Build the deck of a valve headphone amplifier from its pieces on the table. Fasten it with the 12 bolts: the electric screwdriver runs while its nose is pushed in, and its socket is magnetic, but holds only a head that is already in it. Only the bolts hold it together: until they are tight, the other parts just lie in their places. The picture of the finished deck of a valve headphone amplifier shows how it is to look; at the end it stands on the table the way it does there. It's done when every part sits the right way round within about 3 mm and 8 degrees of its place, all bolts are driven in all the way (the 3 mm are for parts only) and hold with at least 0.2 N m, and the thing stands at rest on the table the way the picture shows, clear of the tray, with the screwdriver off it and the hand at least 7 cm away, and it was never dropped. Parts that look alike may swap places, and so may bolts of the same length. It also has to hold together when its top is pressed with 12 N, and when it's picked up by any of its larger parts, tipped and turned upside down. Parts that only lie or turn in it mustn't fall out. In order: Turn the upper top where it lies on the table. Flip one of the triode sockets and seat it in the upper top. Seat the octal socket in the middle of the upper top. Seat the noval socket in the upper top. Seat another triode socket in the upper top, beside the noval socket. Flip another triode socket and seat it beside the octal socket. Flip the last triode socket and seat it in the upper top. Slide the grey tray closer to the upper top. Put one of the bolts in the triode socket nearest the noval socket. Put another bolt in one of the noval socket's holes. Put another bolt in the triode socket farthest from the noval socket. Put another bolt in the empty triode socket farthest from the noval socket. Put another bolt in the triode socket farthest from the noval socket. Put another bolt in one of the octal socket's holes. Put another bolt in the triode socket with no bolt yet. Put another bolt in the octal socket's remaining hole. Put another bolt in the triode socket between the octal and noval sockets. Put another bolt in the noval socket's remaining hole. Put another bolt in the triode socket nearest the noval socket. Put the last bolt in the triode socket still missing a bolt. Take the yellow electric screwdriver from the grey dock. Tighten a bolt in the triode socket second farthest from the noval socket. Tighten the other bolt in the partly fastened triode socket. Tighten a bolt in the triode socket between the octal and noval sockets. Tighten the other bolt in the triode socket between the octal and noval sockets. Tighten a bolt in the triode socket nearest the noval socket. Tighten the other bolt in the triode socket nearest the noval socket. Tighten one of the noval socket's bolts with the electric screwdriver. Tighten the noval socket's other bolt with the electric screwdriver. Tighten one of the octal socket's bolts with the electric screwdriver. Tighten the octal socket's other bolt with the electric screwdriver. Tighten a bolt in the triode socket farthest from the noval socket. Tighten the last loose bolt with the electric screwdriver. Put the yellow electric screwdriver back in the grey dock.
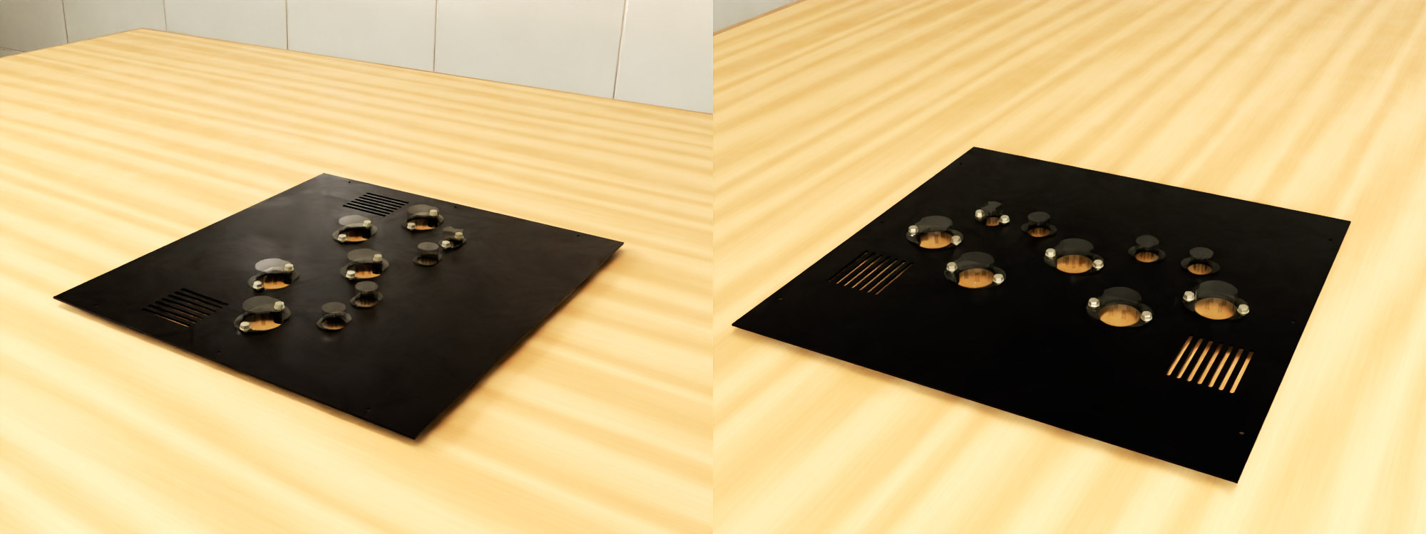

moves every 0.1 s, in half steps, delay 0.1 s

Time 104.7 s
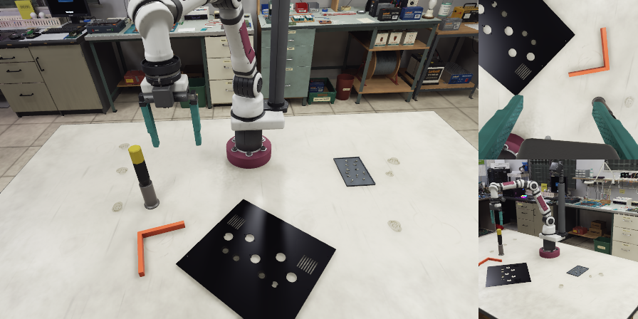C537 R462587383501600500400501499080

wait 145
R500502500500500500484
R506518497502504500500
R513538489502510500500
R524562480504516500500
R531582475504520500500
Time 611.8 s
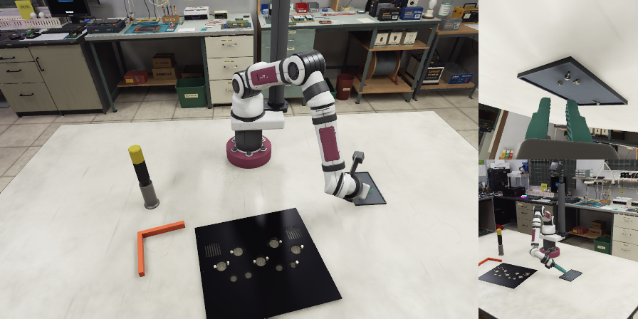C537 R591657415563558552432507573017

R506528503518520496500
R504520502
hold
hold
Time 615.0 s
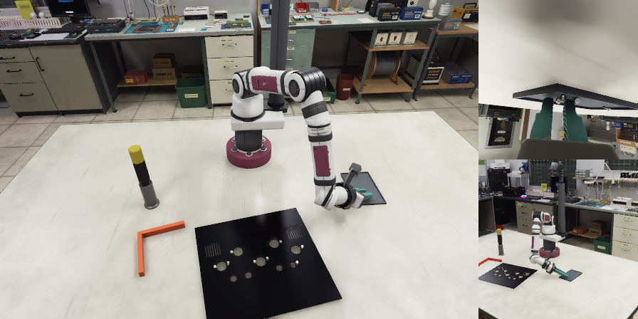C537 R594664417570550552440500580011

hold
R500504500500500500489
hold
hold
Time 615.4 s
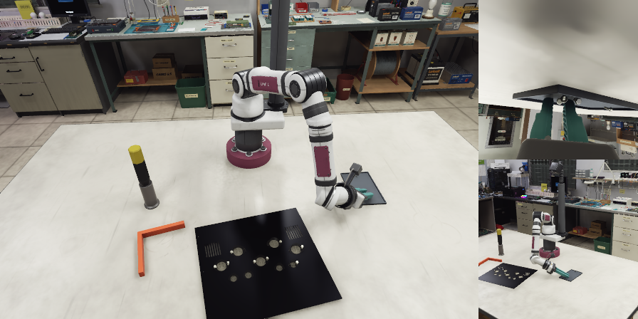C537 R595664417570550552440500580007

hold
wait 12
R500502500
R498488500
R496468500496500500500
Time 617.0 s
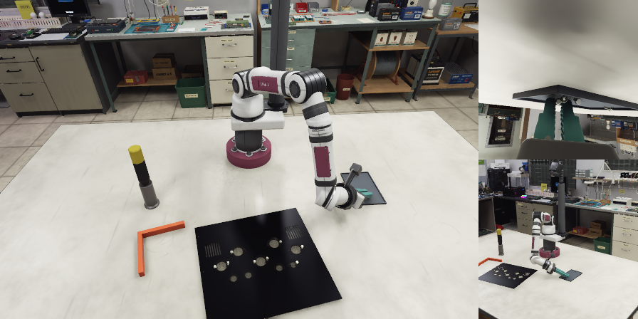C537 R595664417570550552440500580006

R475458488480490494500
R450460473461476484500
R433470463450468479500
R427478461444464479500
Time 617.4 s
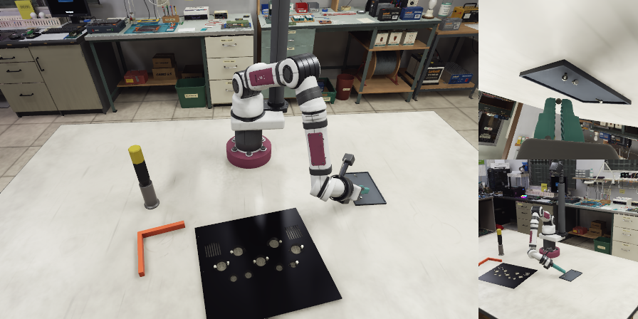C537 R588656413569554548434519573006

R428486459441460482500
R428490459439458484500
R426490459441456484500
R426490459443456487500
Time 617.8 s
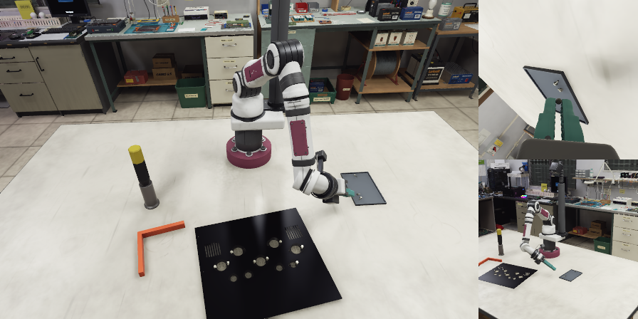C537 R573653405564564541424552538006

R426492459443454489500
R426496459445452489500
R425496461447450491500
R425496461446448495500
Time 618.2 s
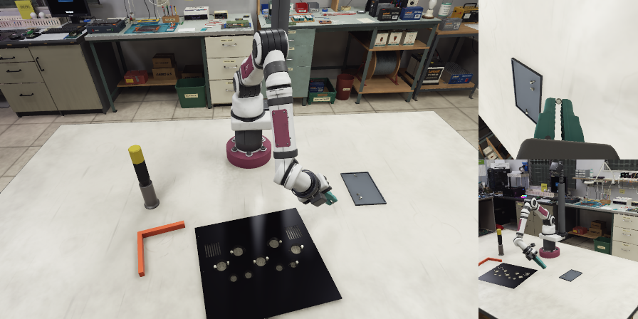C537 R558651397559573534425565490006

R425498461446446497500
R426502459448446497500
R426506459452444499500
R426508457454442502500
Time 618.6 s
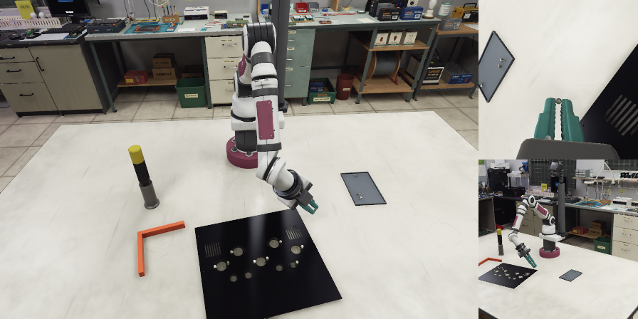C537 R543651389551582525440555442006

R428510457455440504500
R428512459455440504500
R426512459457438506500
R426512459461436508500
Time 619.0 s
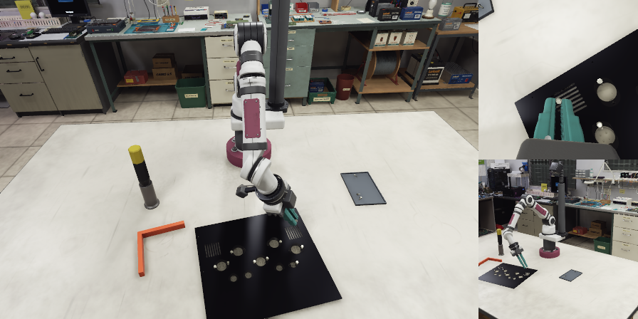C537 R528653381541590517471531409006

R427516461465436509500
R431520461467440509500
R447528471475452510500
R466532481483468508500
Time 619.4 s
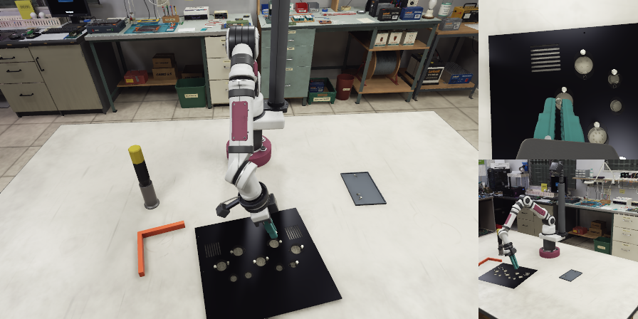C537 R514656373530595510511507401006

R483526490492484503500
R492512495496494502500
hold
hold
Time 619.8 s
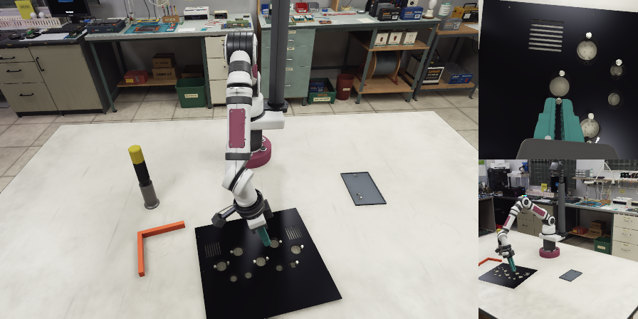C537 R511661371526596508522502402006

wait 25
R500502500
R500508500
R500512500
R500512500
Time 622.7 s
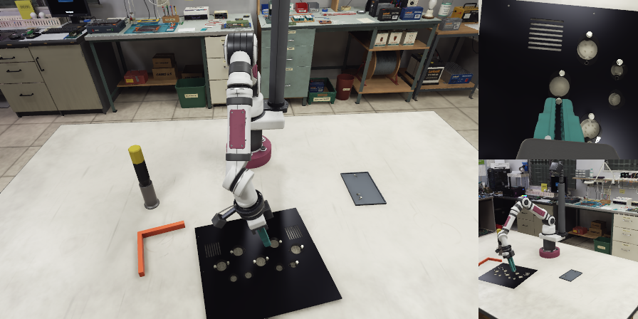C537 R511661371526596508522502402006

R500508500
R500504498
R500502498
R498502500
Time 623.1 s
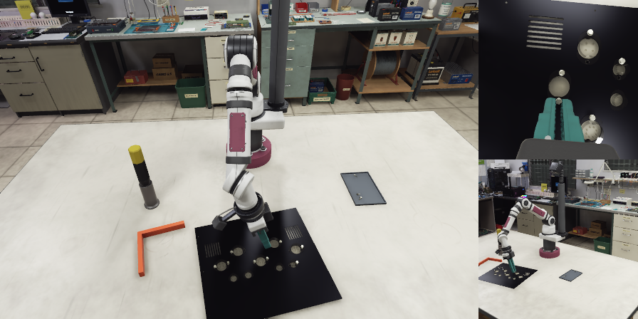C537 R511663371526596508522502402006

hold
R498502502
hold
R500502502
R500504502
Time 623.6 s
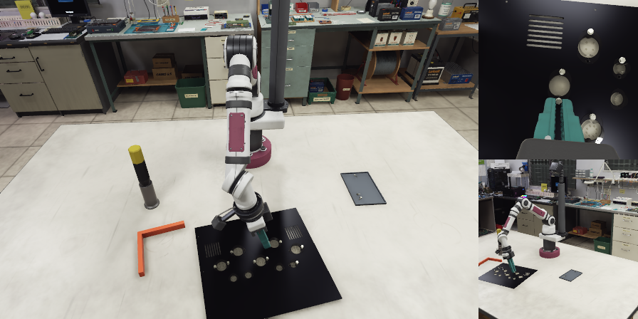C537 R511663371526596508522502402006

hold
R498504500
hold
hold
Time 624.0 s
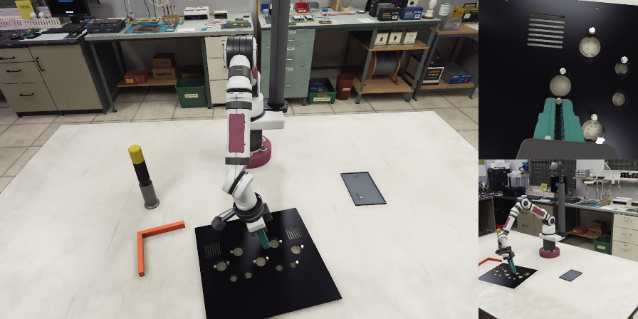C537 R511664371526596508522502402006

hold
hold
hold
R500500500500500500514
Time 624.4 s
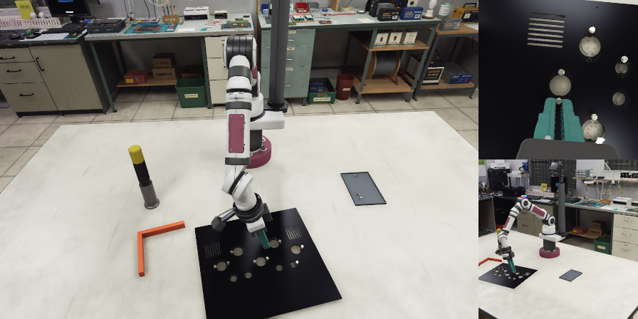C537 R511664371526596508522502402006

R500500500500500500505
hold
hold
hold
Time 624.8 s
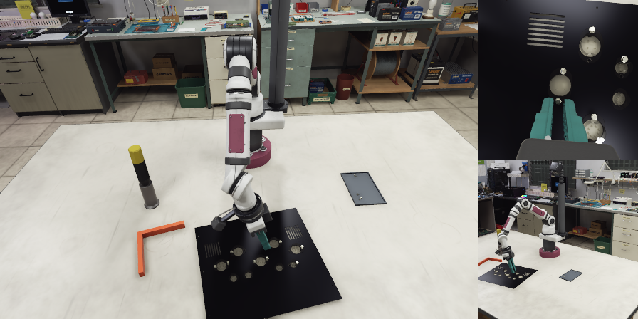C537 R511664371526596508522502402011

hold
hold
hold
hold
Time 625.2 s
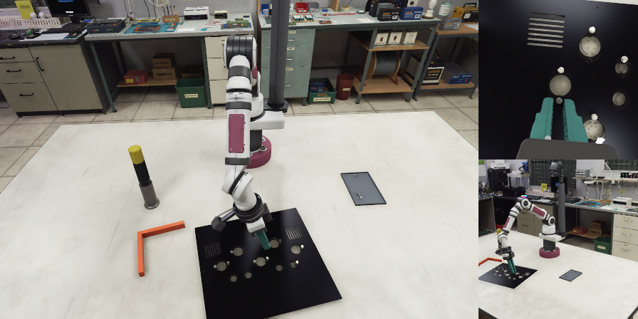C537 R511664371526596508522502402011

hold
hold
hold
hold
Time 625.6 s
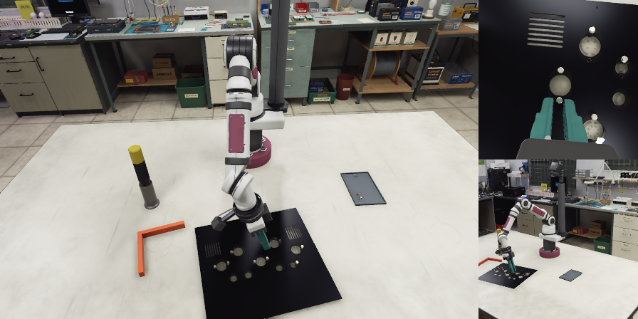C537 R511664371526596508522502402011

hold
hold
hold
hold
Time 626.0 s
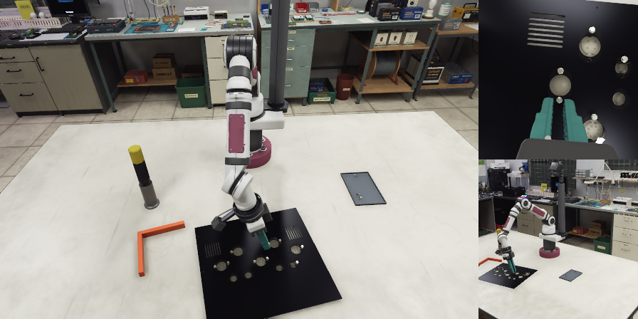C537 R511664371526596508522502402011

hold
hold
hold
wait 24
R500496500
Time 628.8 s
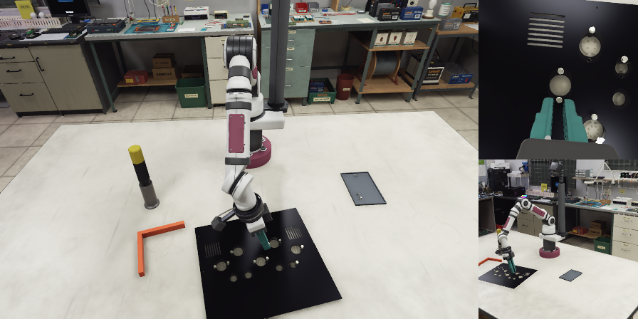C537 R511664371526596508522502402011

R502478500
R508460503502504500512
R534456519509518507500
R563462538517534514500
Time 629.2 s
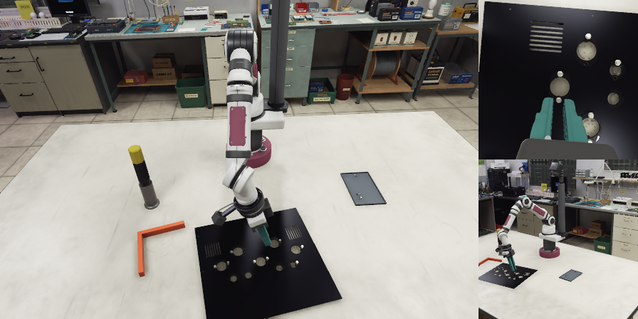C537 R512658371526596508519503402015

R584472548518544518500
R591480553516548518500
R593486555514548519500
R595488555512548519500
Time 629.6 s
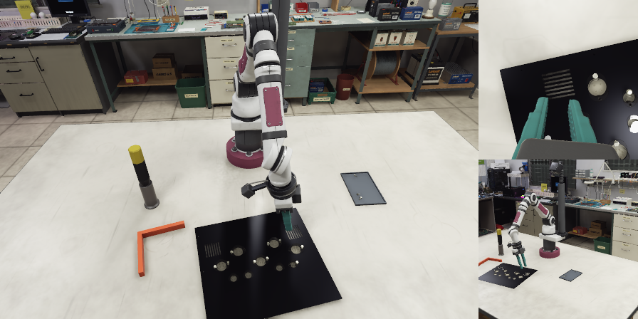C537 R529653381517598512488515402023

R597492557508546519500
R597494559504546518500
R597500559500546516500
R595502557499546514500
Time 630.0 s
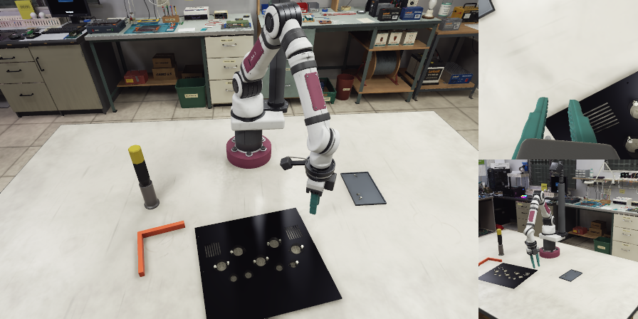C537 R548651393507599513454514412023

R595504557497546512500
R597506559495546510500
R599512560493548507500
R595516559491548505500
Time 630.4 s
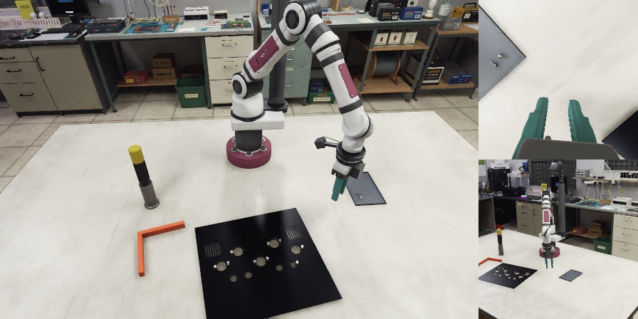C537 R567652405500600508428506431023

R591524557490548501500
R583530554490544499500
R559538538494532497500
R532538521498518496500
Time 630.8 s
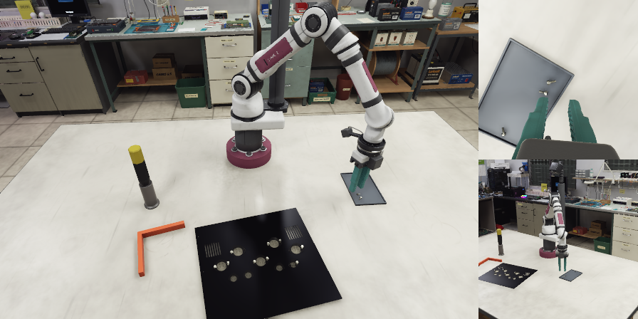C537 R585657416499600501410499457023

R513526507
R506510503500502498500
hold
hold
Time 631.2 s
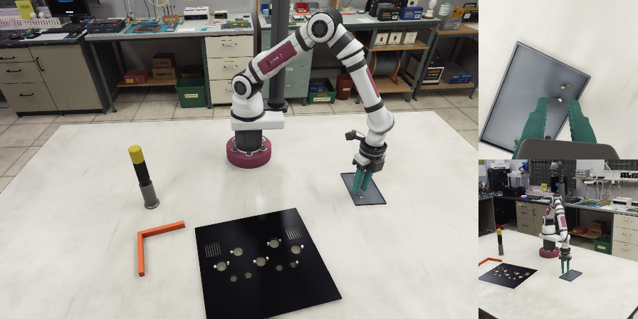C537 R587662418500600500408500462023

hold
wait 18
R500502500500500500493
R500508500
R498514500
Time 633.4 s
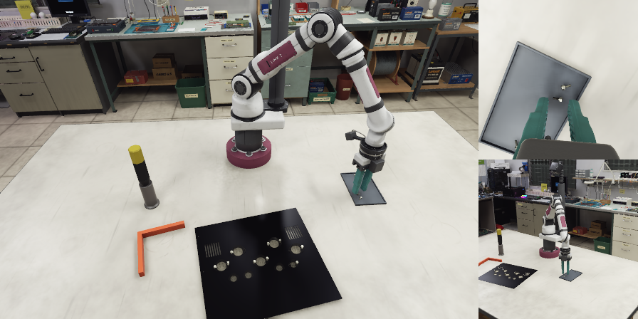C537 R587662418500600500408500462016

R498516500
R500516500
R502512498
R500510498
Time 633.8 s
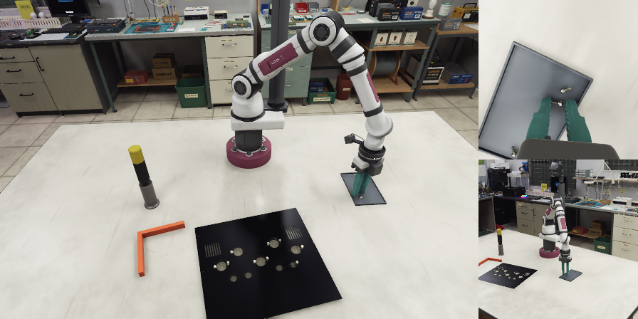C537 R587665418500600501408500462016

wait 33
R502504498
R502488498
R502472496502494502500
R501466494509484513500
